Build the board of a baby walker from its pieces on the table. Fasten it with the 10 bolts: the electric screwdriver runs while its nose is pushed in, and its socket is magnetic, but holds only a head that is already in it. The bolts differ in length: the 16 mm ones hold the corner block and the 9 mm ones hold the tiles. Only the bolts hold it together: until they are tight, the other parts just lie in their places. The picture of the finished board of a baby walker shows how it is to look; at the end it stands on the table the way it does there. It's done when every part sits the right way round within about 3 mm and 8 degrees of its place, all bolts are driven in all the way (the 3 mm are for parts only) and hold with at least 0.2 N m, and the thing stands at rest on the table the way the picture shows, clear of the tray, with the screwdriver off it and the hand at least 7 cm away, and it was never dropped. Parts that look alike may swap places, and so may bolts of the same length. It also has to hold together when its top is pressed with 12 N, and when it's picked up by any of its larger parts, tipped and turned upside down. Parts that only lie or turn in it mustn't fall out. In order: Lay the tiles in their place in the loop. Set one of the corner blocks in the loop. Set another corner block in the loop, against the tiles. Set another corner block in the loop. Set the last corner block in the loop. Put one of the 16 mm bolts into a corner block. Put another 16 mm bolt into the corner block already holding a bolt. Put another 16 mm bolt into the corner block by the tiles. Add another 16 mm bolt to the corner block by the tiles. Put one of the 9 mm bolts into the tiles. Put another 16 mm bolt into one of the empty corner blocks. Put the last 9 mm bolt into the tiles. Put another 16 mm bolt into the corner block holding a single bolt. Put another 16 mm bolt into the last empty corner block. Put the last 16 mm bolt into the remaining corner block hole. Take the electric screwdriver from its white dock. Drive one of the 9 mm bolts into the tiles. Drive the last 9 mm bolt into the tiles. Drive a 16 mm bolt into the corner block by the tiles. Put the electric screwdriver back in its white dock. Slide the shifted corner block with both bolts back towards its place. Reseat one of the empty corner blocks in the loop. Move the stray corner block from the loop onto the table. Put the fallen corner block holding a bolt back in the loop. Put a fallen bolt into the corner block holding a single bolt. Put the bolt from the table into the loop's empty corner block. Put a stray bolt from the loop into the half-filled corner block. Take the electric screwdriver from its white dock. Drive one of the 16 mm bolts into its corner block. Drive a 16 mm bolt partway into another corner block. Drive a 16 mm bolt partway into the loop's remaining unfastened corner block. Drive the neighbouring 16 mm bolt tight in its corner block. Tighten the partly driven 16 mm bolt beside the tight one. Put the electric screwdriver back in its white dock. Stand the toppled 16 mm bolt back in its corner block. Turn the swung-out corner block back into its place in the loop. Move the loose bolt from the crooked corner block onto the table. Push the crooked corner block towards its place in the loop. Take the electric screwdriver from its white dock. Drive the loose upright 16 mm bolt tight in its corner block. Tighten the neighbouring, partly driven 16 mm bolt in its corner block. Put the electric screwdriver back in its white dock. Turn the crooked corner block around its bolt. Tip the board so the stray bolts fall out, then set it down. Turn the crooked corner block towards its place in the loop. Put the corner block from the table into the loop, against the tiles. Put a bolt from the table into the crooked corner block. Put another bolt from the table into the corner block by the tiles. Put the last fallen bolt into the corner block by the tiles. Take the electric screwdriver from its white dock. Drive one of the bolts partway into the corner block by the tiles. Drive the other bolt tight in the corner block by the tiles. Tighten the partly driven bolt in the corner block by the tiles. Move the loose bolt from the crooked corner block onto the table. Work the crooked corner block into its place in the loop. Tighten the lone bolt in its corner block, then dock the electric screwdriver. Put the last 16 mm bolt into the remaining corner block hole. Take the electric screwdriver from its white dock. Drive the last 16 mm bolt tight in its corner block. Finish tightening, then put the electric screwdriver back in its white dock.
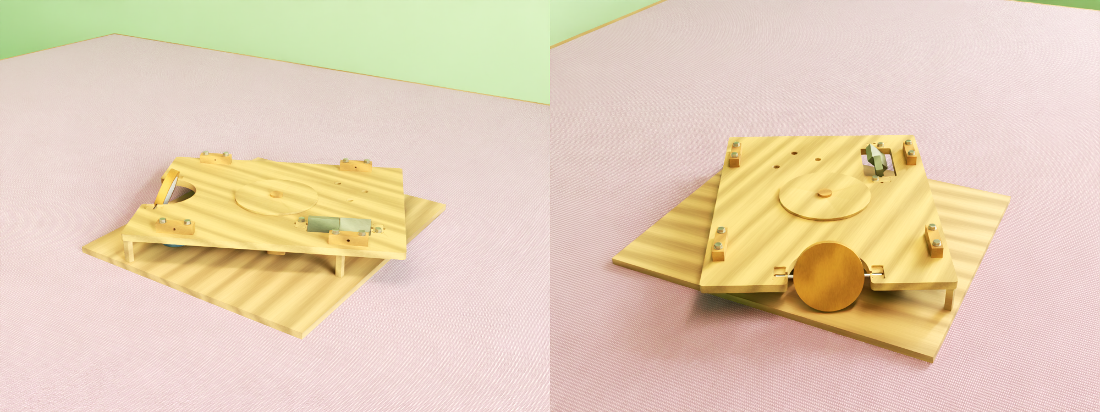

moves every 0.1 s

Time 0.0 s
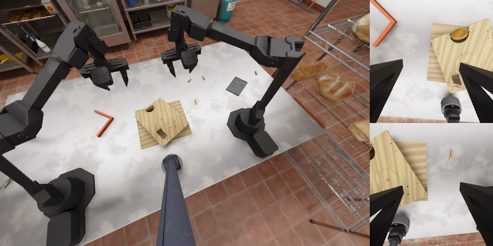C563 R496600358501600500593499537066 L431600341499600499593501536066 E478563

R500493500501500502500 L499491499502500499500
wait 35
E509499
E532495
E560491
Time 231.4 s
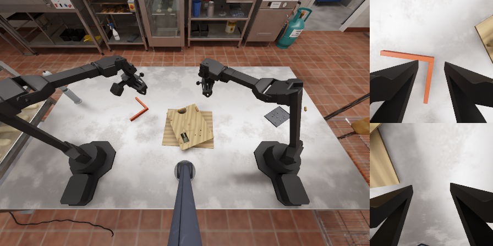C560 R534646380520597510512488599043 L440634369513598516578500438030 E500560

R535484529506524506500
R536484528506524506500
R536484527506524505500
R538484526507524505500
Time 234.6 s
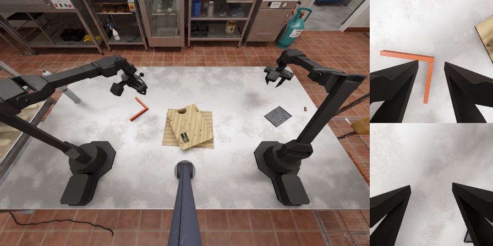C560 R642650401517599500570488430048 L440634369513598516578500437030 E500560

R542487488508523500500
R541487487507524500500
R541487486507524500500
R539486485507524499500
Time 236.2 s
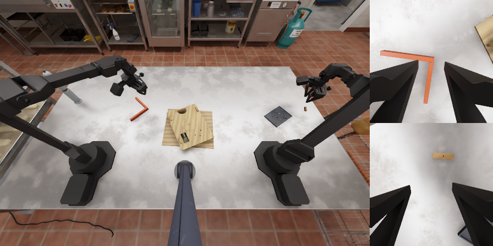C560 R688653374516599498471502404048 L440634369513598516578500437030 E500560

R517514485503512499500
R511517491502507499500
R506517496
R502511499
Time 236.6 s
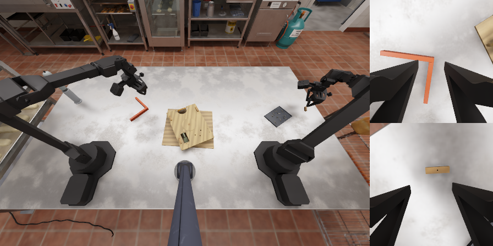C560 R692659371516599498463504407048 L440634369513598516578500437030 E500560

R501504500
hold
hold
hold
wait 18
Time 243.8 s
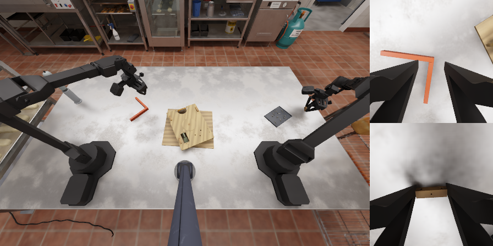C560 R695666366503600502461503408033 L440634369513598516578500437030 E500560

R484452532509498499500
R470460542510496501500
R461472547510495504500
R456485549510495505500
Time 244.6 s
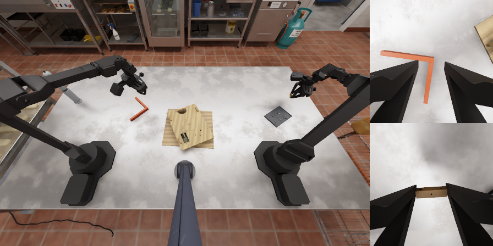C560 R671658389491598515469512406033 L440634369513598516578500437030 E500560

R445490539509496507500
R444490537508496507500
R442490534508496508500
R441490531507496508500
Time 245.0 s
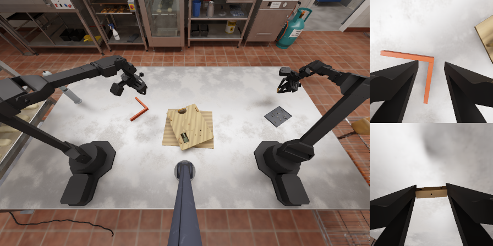C560 R653657399481596521472516405033 L440634369513598516578500437030 E500560

R440489529507496509500
R438490527506496509500
R437490525506496509500
R438489524506496509500
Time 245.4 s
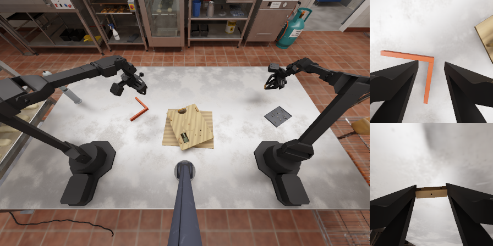C560 R633656406471592524475517405033 L440634369513598516578500437030 E500560

R438487521506496509500
R438486519506496510500
R437485516505497510500
R436485514505497510500
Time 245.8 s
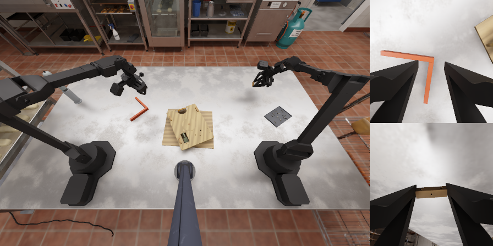C560 R613654411460588526478518404033 L440634369513598516578500437030 E500560

R435484511504497510500 L505490503502499497500
R435483509504496510500 L510491505502497497500
R435483506503496511500 L518489507502494495500
R436482504503496511500 L527488509501491493500
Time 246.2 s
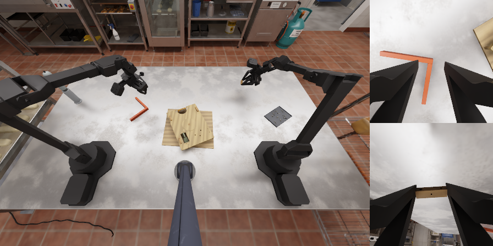C560 R592652412449583525480517403033 L442633370514598517580499440030 E500560

R436482502503497511500 L536486510500488490500
R435482500502497511500 L543484511500485488492
R435482497502497511500 L548483510499484487500
R436482494501496511500 L551482509499483486500
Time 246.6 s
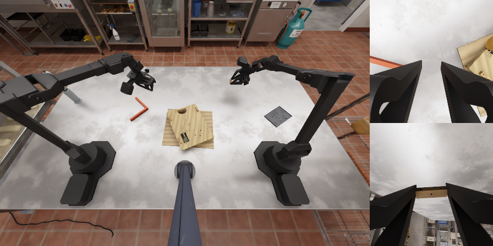C560 R572649410439576522483515403033 L453631373521596518588490454022 E500560

R437481492501496511500 L551481508498483485500
R437482490500497511500 L551481507497483485500
R436481488499497511500 L551481506496483485500
R436481485499497511500 L552480503495483485500
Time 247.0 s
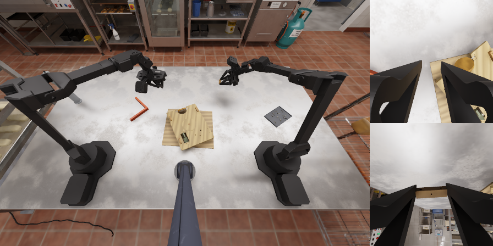C560 R552646406431570518486511402033 L468628374530594518593475474022 E500560

R436481482499496511500 L553480501494483485500
R437482480499497511500 L553480498494484485500
R438482477498497511500 L552483497493485485500
R439482475497497511500 L551487495493486486500
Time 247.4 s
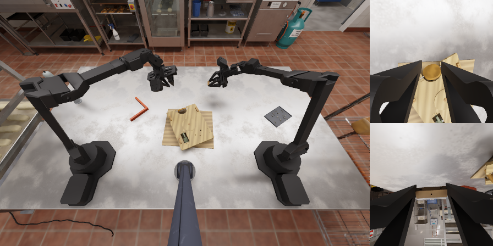C560 R533643398423562512489506401033 L483625374540590517592460496022 E500560

R440482472496497511500 L545493496494489488500
R441481470495497510500 L538498498496492491500
R443480469495497510500 L528501500499495493500
R446479468495496510500 L519502503
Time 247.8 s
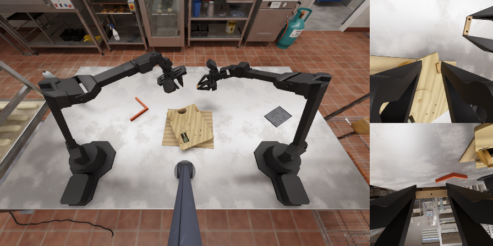C560 R514640388417555505493498400033 L495627373546588515588453509022 E500560

R452479470496497510500 L512499504
R458480473496497509500
R467482479497498507500
R475484484498499506500
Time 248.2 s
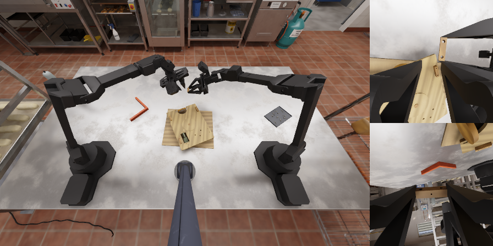C560 R501637377413549498498492400033 L497629373546587516587452510022 E500560

R483485491
R490487497
hold
hold
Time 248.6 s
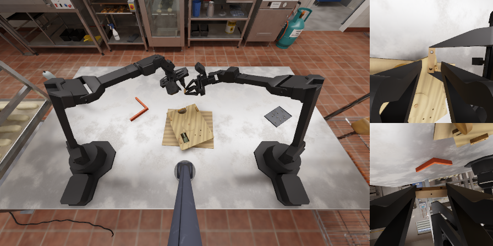C560 R497636374412547497499490400033 L497629373546587516587452510022 E500560

hold
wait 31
L504490501501500498503
L505493501
L506497501501501498497
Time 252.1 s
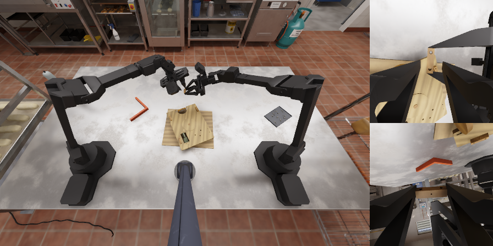C560 R497636374412547497499490400033 L497629373546587516587452510025 E500560

L508499502502501498500
L511499503
L511499503
L510498503502501497478
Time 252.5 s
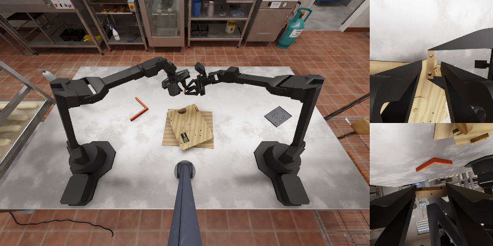C560 R497636374412547497499490400033 L499632374546587515587452509017 E500560

hold
hold
R497489500501500502500 L506491501
hold
hold
hold
hold
hold
R496489499
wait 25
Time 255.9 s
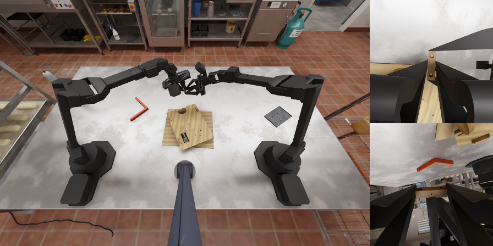C560 R498636375412547497498490400033 L499633374547587516587452509008 E500560

R496489499501500502514
R497488499501500502513 L504488500
R498486500 L502483500502500497500
R500485502502500502500 L501481501
R500485502
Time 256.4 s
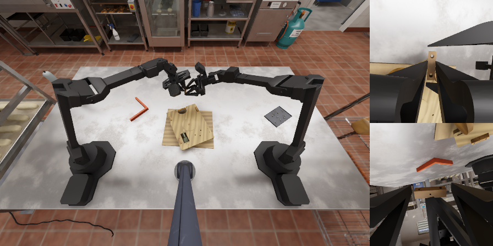C560 R497636375412547497498490401046 L499633374547587516587452509008 E500560

R504482502
R510477502503500503500
R516473502506498504500
R521468502510496505500
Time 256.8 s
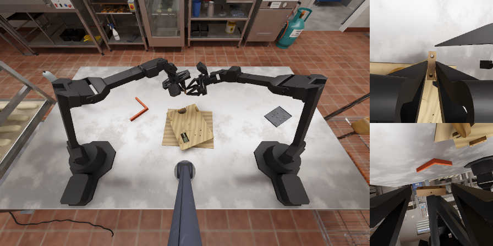C560 R500636375412547496500492400046 L499633374547587515587452509008 E500560

R517471503514493506500 L499476500
R509480504517490507500 L496469499
R501486503519489507500 L492465495500499495500
R495489502520488507500 L490463490496498493500
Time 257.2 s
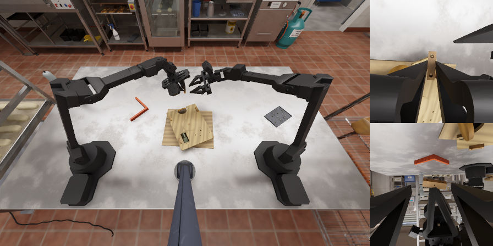C560 R504633376410543495511511401046 L498631373547587514587451510008 E500560

R493492502520489507500 L489471486490496491500
R492492503520489508500 L491482482485495490500
R492491504521489508500 L495490481482494489500
R492491504521489509500 L499492482482494488500
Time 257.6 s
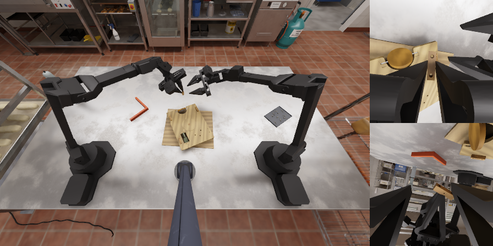C560 R502634376408539492523533409046 L496631368553585501582448524008 E500560

R492490505521490509500 L501492483482493488500
R492490505521491509500 L501491484482493488500
R493490505520491509500 L501490486482492488500
R493490504520492509500 L500489488482491488500
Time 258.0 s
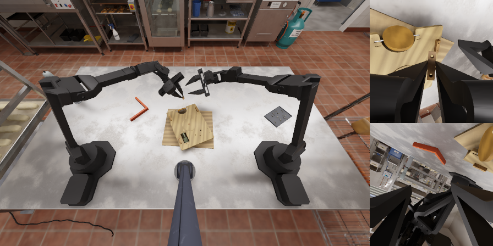C560 R500634376407534489529555422046 L496635363561578488575448542008 E500560

R493490504520492509500 L500488489482490488500
R493489505520493509500 L500486491482490487500
R493489505520493509500 L500484493483489487500
R494490505519493509500 L500482496484489487500
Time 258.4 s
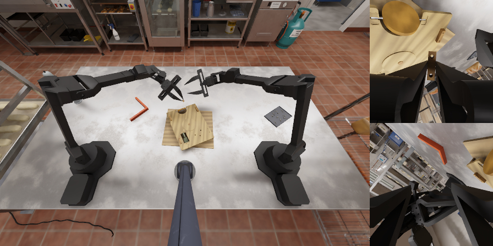C560 R499634377405530488531573438046 L496636359570568478564453561008 E500560

R494490505519493509500 L500481498484488487500
R495489505519494509500 L499480500484488487500
R495489506519495509500 L499479502484488487500
R495489506519495509500 L498478503485487487500
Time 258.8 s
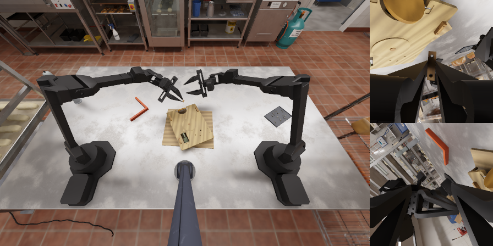C560 R497635377404525486529586457046 L496636359580555476550461577008 E500560

R494489505518495509500 L498478505485487488500
R493489503518495509500 L497479506485486488500
R492489503517496508500 L496479509485486488500
R489489503517496508500 L494479512486485488500
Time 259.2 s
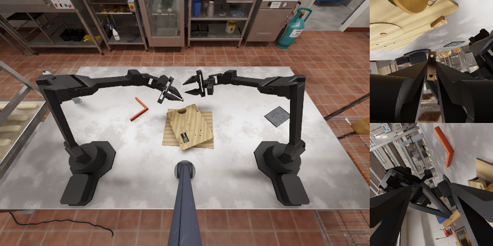C560 R496635378403521485524594476046 L495635360588542478535473590008 E500560

R485490501515497508500 L493479515486485488500
R480492500513497507500 L492480516486484488500
R477493498509498505500 L491480517487484488500
R477492499 L490482518487484489500
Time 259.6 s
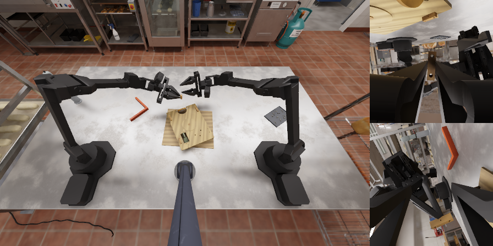C560 R491636377403518484520597488046 L492634364595530487517487598008 E500560

R482490500 L489482519488484489500
L488483520488483489500
R495489503502501503500 L487484519489484490500
L487485518490485491500
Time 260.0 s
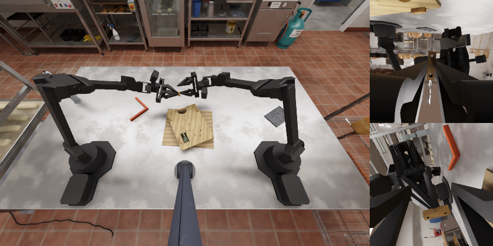C560 R488636377403518484520597489046 L489634370598520499500502600008 E500560

R498489503 L487485517492486492500
L487484516493487492500
L488484514495489493500
L489484512496491494500
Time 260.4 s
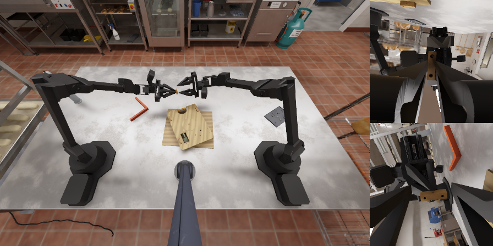C560 R488636377403517485519597489046 L485635374598515510488513598008 E500560

L490485510498492495500
L492485509498493495500
L494484507
L496484505
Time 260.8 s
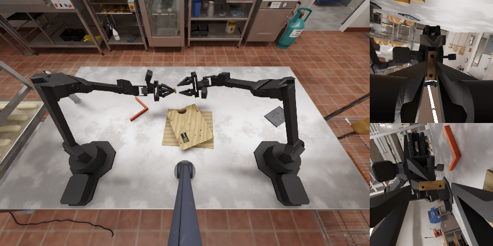C560 R488636377403517485519597489046 L483635376598513516482518597008 E500560

L497484504502498497500
hold
hold
hold
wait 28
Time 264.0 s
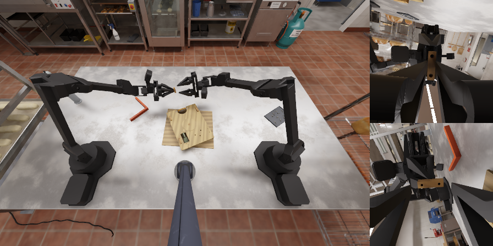C560 R488636377403517485519597489046 L482635376598513517481519596008 E500560

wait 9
R497490502
R494490502502500501500
R491491501503500501500
R487491500
R485491499503500501500
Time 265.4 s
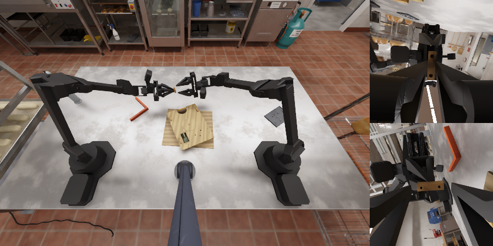C560 R486636377403518485520597489046 L482635376598513517481519596008 E500560

R485491499503500501500
R487490500503500501460
R491490501503500501460
R494490502502500501460
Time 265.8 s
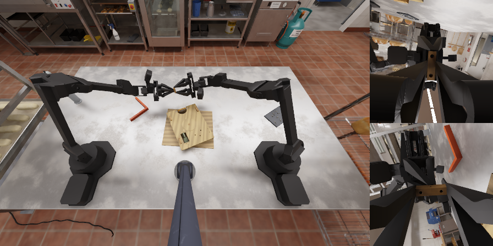C560 R483636376403519485520597490034 L482635376598513517481518596008 E500560

R497490502502500501466
L500484501
hold
hold
hold
hold
R497490501502500502500
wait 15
R498489501 L501485501502499498515
R499486501 L501486501502500498513
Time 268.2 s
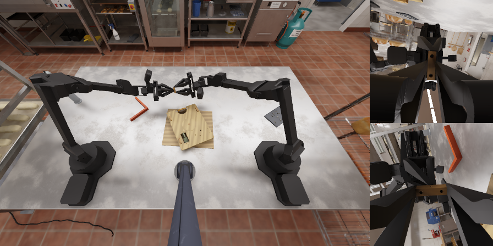C560 R482636376403519485521597490033 L482635376598513517481518596010 E500560

R499483500 L501487502
hold
L499487501
R499482500503500503500 L493484499503500498500
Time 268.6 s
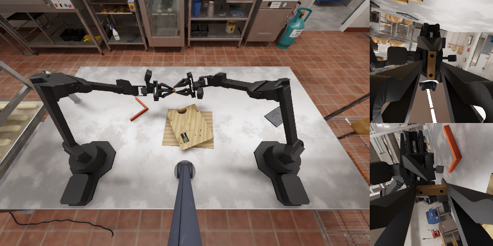C560 R482636376403519485521597490033 L482635376598513517481519596021 E500560

L486482497504501498500
L479480492508504500500
R501481500 L478479488512507501500
R507478501503500503500 L484480484516510503500
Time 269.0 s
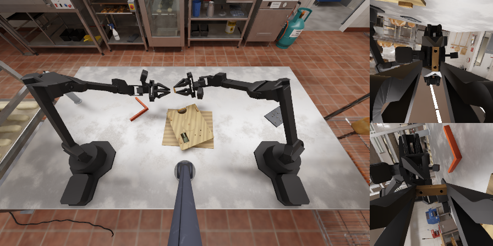C560 R482637376403519485521597490033 L476634374598514513485513598021 E500560

R514475498504498502500 L493482481519513505500
R519471492508495501500 L500484479520515506500
R520470482512491499500 L502486478521515506500
R515472470515487497500 L503486480521515506500
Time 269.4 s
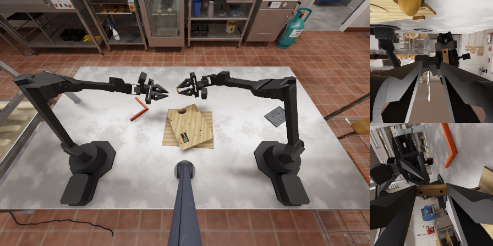C560 R488635373405523480524597497033 L475635367598522502500494600021 E500560

R508476460516485495500 L503485481521516506500
R503478455517483494500 L503485483521516506500
R501481454518482494500 L501486484521516505500
R503482456518482494500 L500487486522515505500
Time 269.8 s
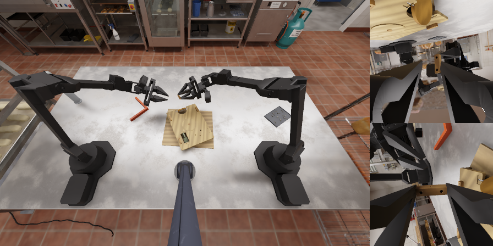C560 R489635360412536468532593516033 L475636362594531490518476595021 E500560

R506484459518482494500 L499488487522515505509
R509484462518483494500 L498488488522515505500
R511485463519483494500 L497489489521515505500
R512487463519483495500 L496489490521515506500
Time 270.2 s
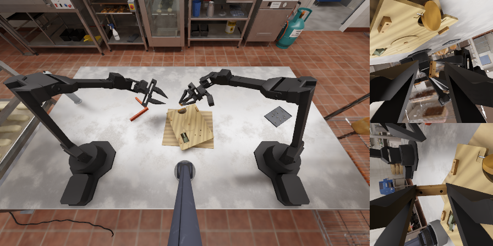C560 R492636348423550460536585538033 L474637357589542482535460585030 E500560

R513488464519483495500 L496489491521516506500
R514490466518483495500 L495489492521516505500
R516490469518483494500 L494490493521516505500
R517491472518483494500 L493490495521516505500
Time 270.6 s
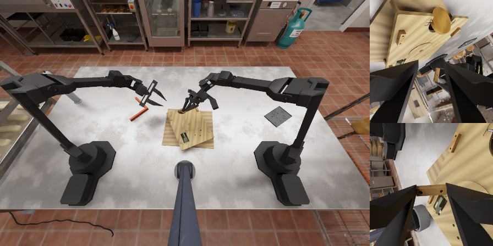C560 R497638338436564457534574559033 L471639354581553477552450569030 E500560

R518492475518483494500 L492490496521516505500
R518493477518483495500 L491490497521516505500
R519494479518483495500 L490490499521516505500
R520494481518483495500 L490490501521516506500
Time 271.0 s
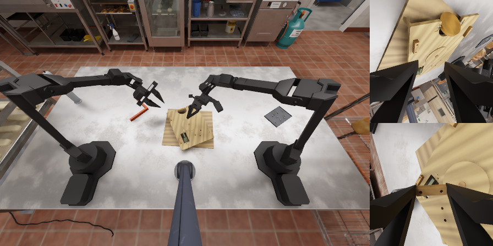C560 R502640331450576459527559576033 L467640353572564475567443548030 E500560

R520495483519483495500 L490490502521516506500
R521496485519483496500 L489489503521516506500
R521496487519483496500 L488488504521516506500
R521496490518483496500 L488487506521516506500
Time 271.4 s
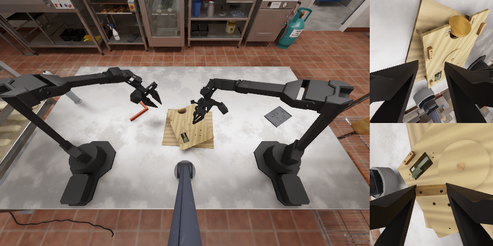C560 R509643326464587466515542590033 L463642353562575476579443524030 E500560

R521496492518483496500 L488487507520516506500
R521497494518482496500 L487487508520516506500
R520496495518482496500 L486487509520516507500
R520496496517482496500 L486485511520516507500
